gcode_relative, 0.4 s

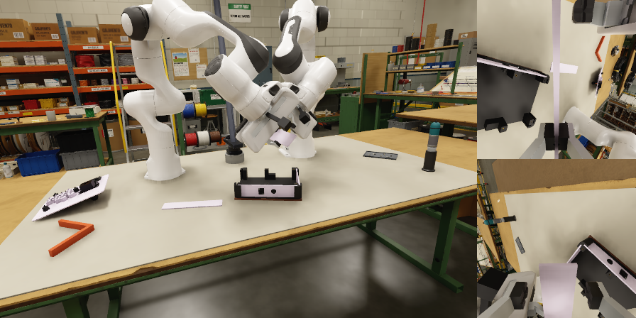R 587 -20 1011, 0 71 -71, 0 -71 -71, 60. L 480 12 1002, 0 -70 -71, -1 -71 70, 3. Camera 1278 -383 1172, -91 29 -29, 32 95 -5

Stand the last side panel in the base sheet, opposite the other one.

T1 G91 G1 X0.2 Y-28.0 Z28.7
T2 G91 G1 X-40.9 Y-23.7 Z-24.6 A15.0 B-4.8 C-5.3 S0.1
